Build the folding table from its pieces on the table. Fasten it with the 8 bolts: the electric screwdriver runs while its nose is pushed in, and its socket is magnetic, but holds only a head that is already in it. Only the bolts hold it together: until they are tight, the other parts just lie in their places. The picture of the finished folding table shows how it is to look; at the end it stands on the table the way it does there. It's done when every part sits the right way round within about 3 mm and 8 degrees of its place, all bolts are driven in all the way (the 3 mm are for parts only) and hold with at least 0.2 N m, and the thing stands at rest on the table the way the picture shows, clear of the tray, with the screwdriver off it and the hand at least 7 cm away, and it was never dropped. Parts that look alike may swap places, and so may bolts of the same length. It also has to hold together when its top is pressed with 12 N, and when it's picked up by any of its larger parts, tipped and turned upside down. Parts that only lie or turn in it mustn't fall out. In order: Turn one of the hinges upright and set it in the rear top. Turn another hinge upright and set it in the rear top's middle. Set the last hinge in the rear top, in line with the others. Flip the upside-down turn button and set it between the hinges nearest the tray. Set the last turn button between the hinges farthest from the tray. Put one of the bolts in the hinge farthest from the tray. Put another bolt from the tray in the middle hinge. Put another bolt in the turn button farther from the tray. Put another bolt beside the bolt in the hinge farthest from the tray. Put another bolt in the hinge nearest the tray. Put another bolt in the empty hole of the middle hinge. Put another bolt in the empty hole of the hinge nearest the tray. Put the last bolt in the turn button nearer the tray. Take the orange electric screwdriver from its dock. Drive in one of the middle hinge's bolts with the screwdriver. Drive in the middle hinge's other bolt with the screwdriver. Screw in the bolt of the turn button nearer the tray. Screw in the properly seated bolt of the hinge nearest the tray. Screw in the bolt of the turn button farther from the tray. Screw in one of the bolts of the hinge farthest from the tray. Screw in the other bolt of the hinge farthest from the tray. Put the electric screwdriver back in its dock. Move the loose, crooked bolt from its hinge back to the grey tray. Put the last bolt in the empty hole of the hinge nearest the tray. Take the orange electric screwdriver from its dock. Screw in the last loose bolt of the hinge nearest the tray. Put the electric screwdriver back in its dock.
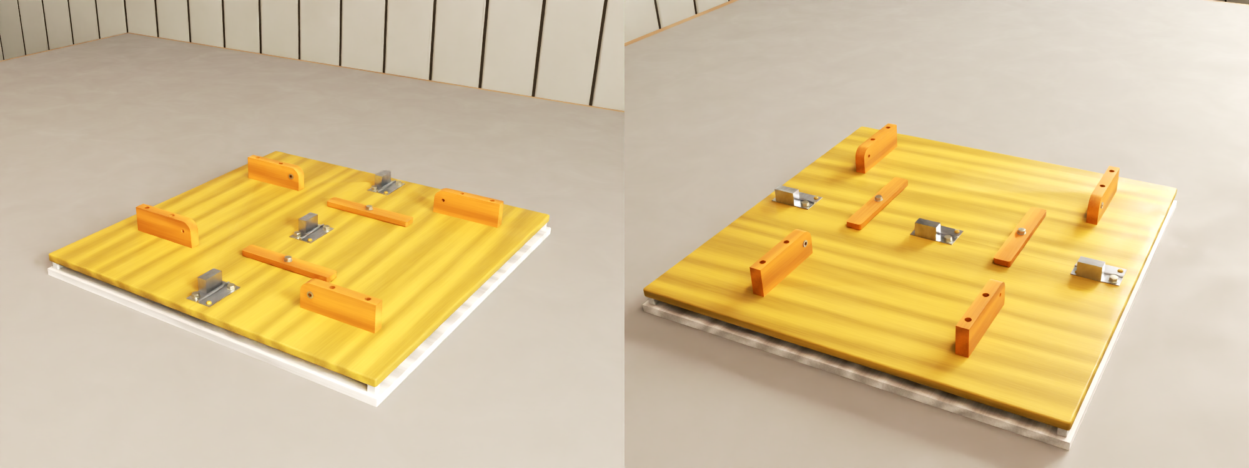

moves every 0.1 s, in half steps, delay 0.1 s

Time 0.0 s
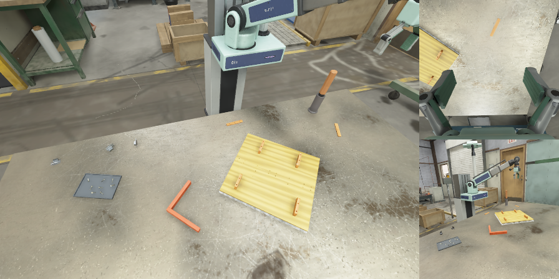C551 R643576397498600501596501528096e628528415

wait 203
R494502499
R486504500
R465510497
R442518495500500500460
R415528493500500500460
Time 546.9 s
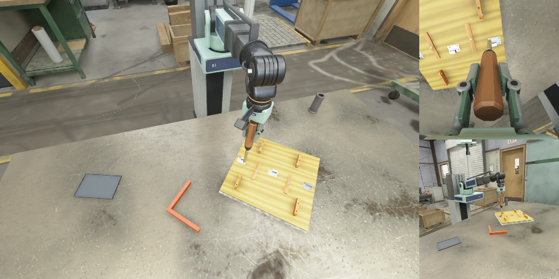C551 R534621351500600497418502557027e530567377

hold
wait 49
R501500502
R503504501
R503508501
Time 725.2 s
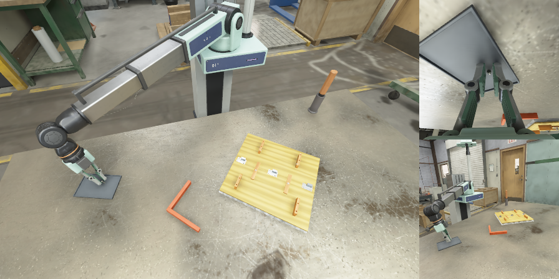C551 R394665334525595484551501586012e395607363

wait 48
R499498498
R499494498
R500486500
R500480500
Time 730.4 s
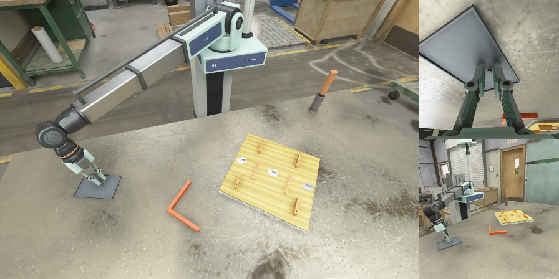C551 R394664334525595484551501586012e395606363

R500474500501506497500
R500470500501512494500
R500466500504526488500
R501466502507538481504
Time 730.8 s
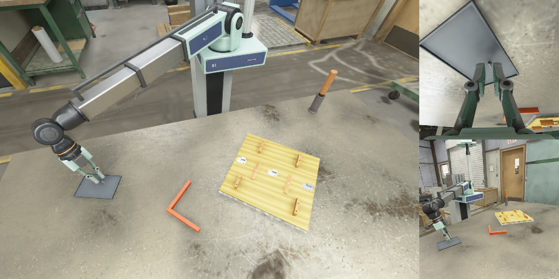C551 R394659334527595483556499583012e394602363

R500468500511554474500
R500472500513564468500
R502476499517570463500
R502480499520572461500
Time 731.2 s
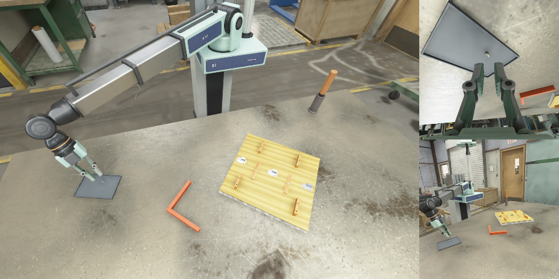C551 R394655334535591479578483560016e390600365

R500484500523572459500
R500488500525570458500
R500490500527570457500
R500490500528568455500
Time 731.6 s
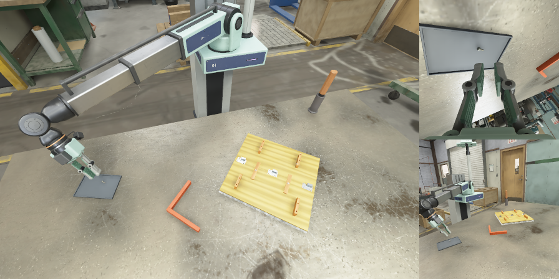C551 R394652334546585474588459522016e385601368

R500490500530566454500
R500492500532564453500
R500494500534564454500
R500496500536562453500
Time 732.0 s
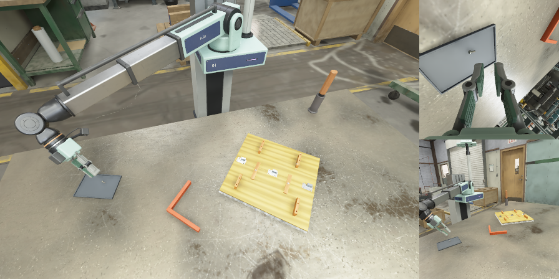C551 R394651334556577470576437482016e380604370

R500498500540560451500
R500500500541558450500
R500500500543556448500
R500502500543554448500
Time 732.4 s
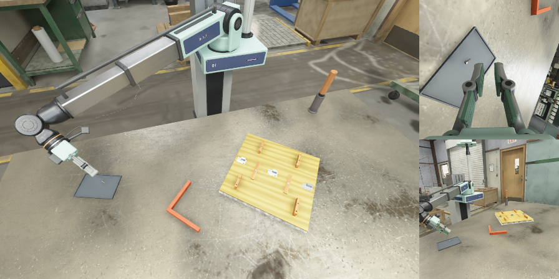C551 R394651334565568466545429446016e375609372

R500504500545550447500
R500506500546548446500
R500508500548546445500
R498510501548546445500
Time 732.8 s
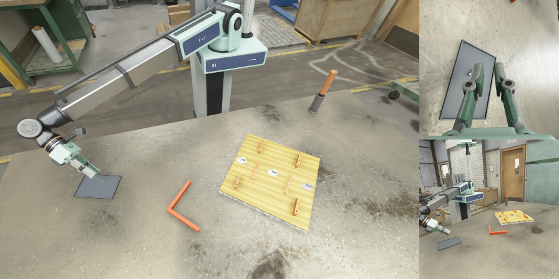C551 R394652334573556462507438422016e371615373

R498512501550542444500
R500514500552540445500
R500518500552536445500
R500522500551532446500
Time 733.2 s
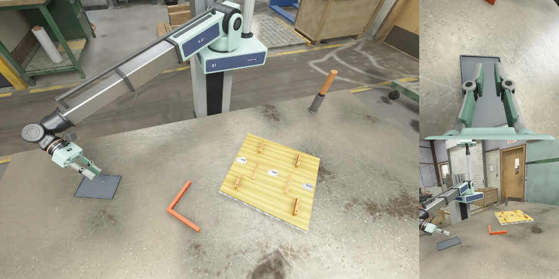C551 R394654335580544459472466410016e368623375

R500528500544528455500
R500534500535520463500
R500532500524514475500
R500532500515508486500
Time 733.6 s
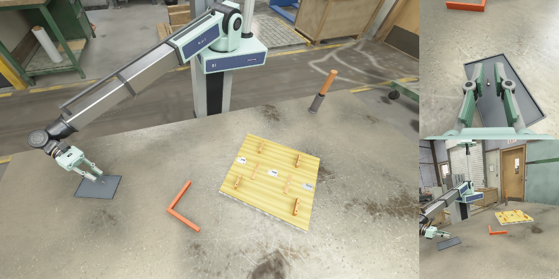C551 R395659335583535457456494410016e366632376

R498526501507504493500
R498516501
R498510501
hold
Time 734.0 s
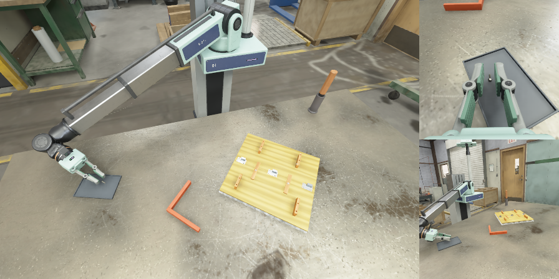C551 R394662335583534456454498411016e365635376

hold
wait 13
R500500500500500500495
R502504499
R502508499501502502500
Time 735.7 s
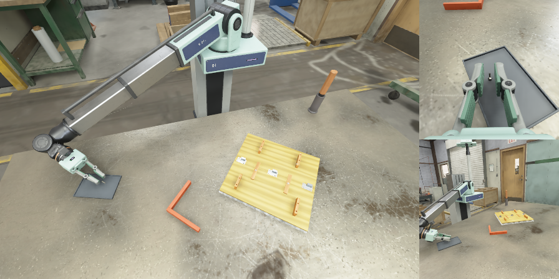C551 R394662335583534456454498411011e365636376

R502510499
R500512500
R500510500
R500510500
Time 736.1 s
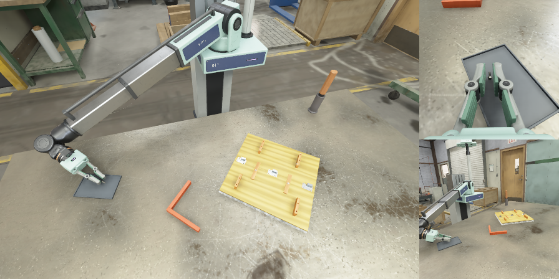C551 R395664335583535456454498411011e366637376

hold
R500506500
hold
R500504500
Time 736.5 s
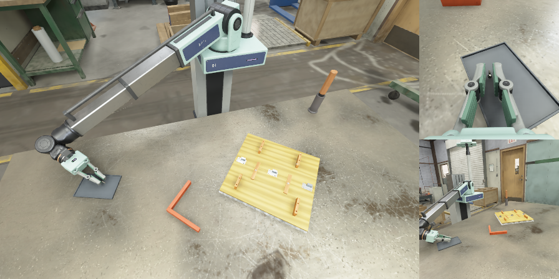C551 R395665335583535456453498411011e366637376

hold
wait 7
R500500500500500500495
hold
hold
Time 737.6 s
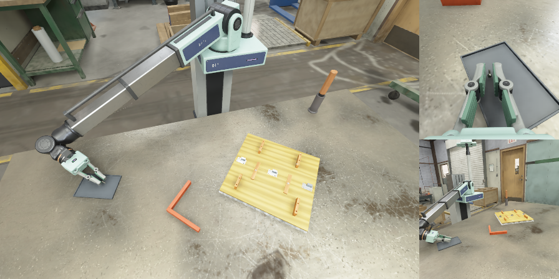C551 R395665335583535456453498411006e366638376

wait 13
R500498500
R500494500
R500488500
R500482500
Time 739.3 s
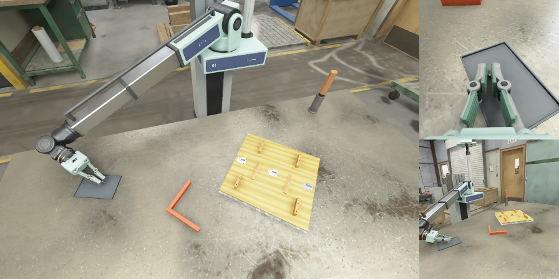C551 R395665335583535456453498412006e366637376

R508474502498498504500
R517468504494496509500
R537464505486492519500
R555462507476486530500
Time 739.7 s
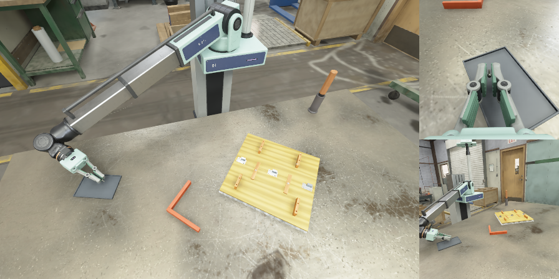C551 R396661335582536456455495411006e369632376

R579464511467478541500
R596468516459470550500
R608474520455466555500
R614478522454462558500
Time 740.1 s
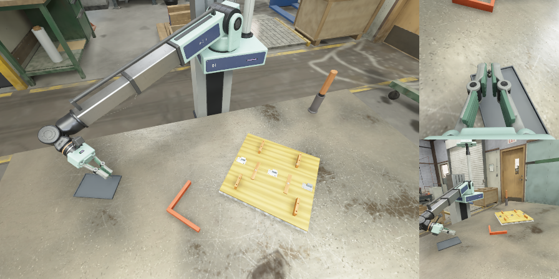C551 R408655337578546458470470410006e384621378

R616482521457458559500
R616484520457456559500
R616484520459452558500
R616486520460450557500
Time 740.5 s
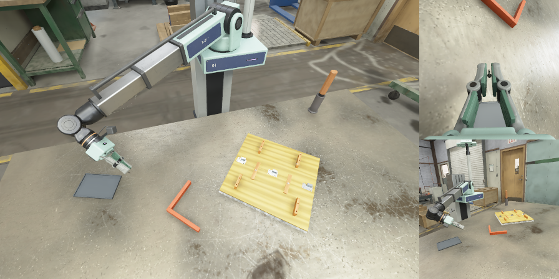C551 R426653340570561462504444417006e407611381

R614488522462448555500
R613488520464446554500
R614488522467442552500
R616492520469440551500
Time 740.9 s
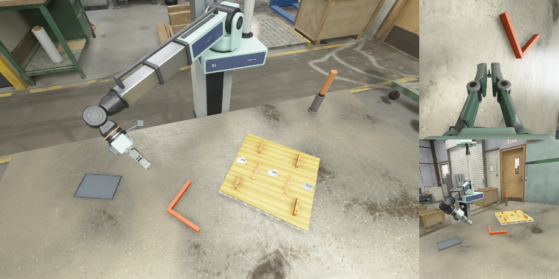C551 R445650343559573467545436438006e429604383

R616494520470438550500
R616494520473436551500
R616494520475434550500
R617496522478434547500
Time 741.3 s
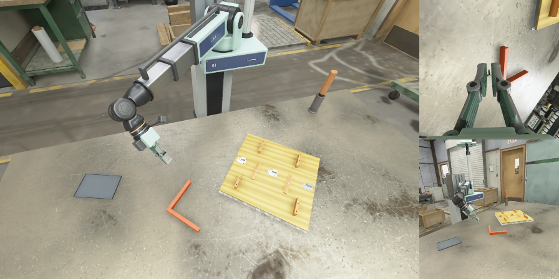C551 R463649346548584473578446470006e451598384

R615498523482432545500
R614498522483430544500
R616500520485428543500
R617502522488428541500
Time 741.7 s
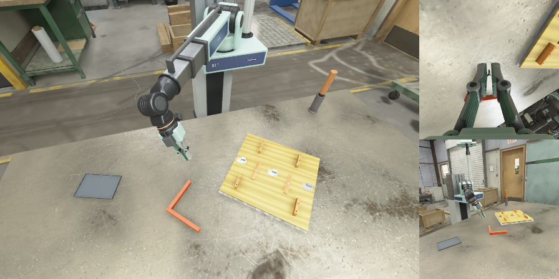C551 R482649349534592479594467508006e474594386

R617504522491426541500
R617506522494426539500
R617506522496424538500
R617508522499424536500
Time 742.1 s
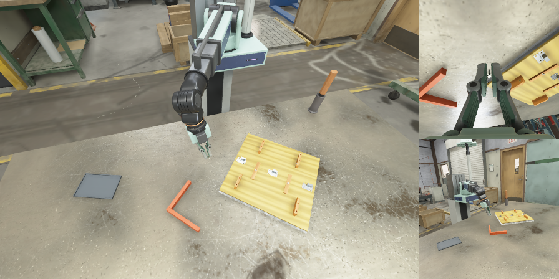C551 R501649352519597486587489547006e497592386

R613512520503424534500
R607516519505428530500
R592522517505436526500
R575528513506448520500
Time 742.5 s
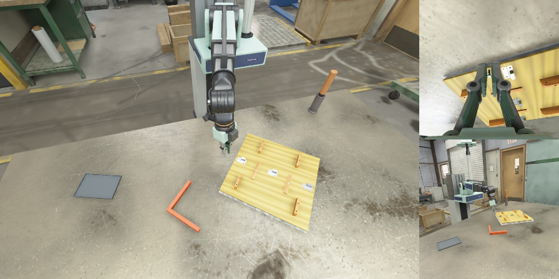C551 R519651355505600492561503579006e518593386

R550530511504466514500
R529530505504480507500
R514524503
R506518501
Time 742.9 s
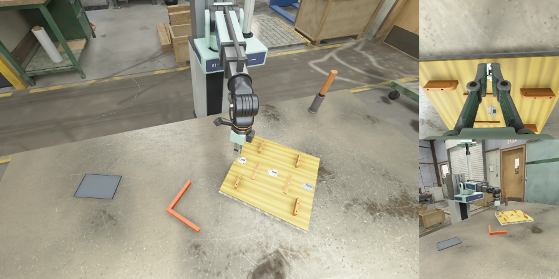C551 R527656357499600495545505589006e525596385

R503512501
R500506500500500500500
hold
hold
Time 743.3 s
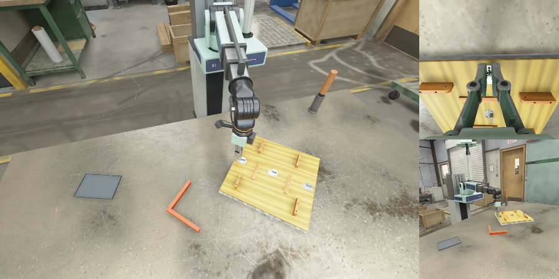C551 R528658357499600495544505590006e525597385

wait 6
R500502500
R500504500501500502500
R500506500
hold
R500504500
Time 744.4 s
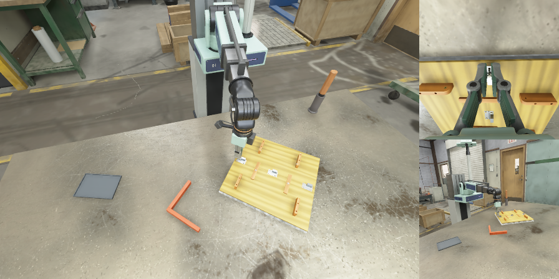C551 R528659357498600496544504590006e526598385

R500504500
R500506500
R500506500
R500506500
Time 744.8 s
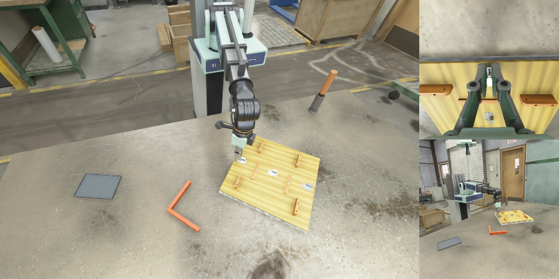C551 R528660357498600496544504590006e526599385

R500506500
R500506500
hold
hold
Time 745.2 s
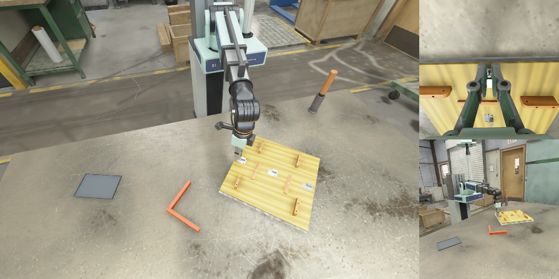C551 R528661357498600496544504590006e526600385

R500502500
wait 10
R500502500
R501504502
hold
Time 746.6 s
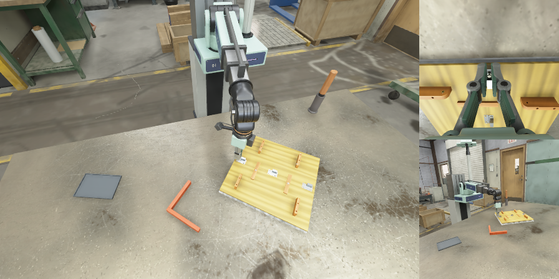C551 R528661357498600496544505590006e526600385

R501504502
hold
hold
R502504499
hold
R501504497
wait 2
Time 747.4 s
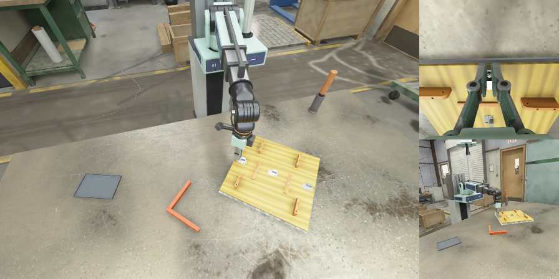C551 R528661357498600496544505590006e526600385

R500504500
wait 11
R500502500
R500500500
hold
hold
hold
R500500500500500500509
hold
hold
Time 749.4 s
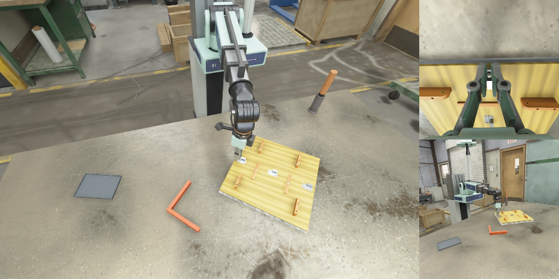C551 R528661357498600496544505590017e526600385

hold
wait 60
R500498500
R500494500
R500486500
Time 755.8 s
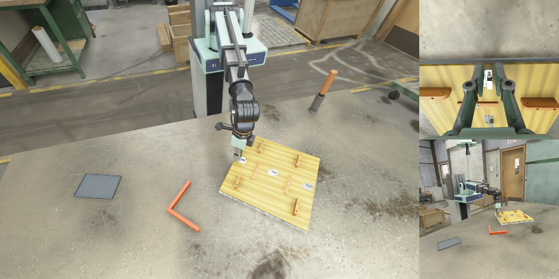C551 R528661357498600496544505590015e526600385

R500480500
R508472497500502500500
R519466497500506500500
R542460499500512500500
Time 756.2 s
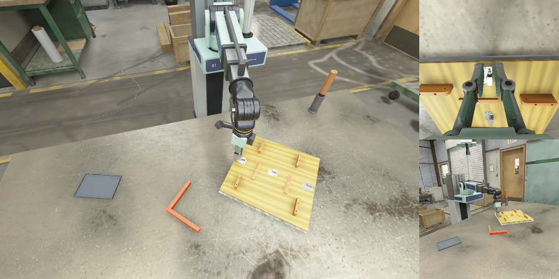C551 R528658357498600496544505589015e527596385

R563456502502518499533
R588452507502526499500
R605448515501532497500
R616446525501536497500
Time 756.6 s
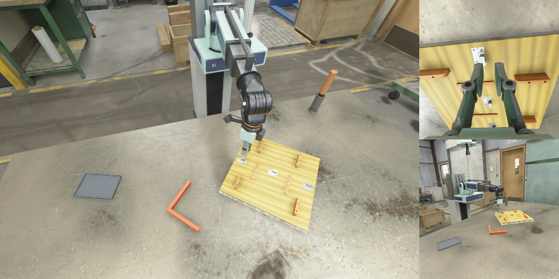C551 R539650357498600497554504584043e537590385

R620446534501540497500
R619446540501542497500
R616446547502542499500
R615446552502544499500
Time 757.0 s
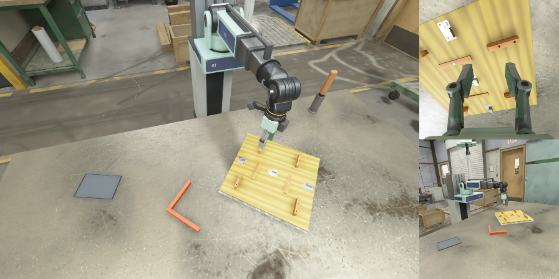C551 R558641363498600497571504570048e553583390

R615446557502544499500
R614448562501544497500
R612448563501544497500
R610450567502544496500
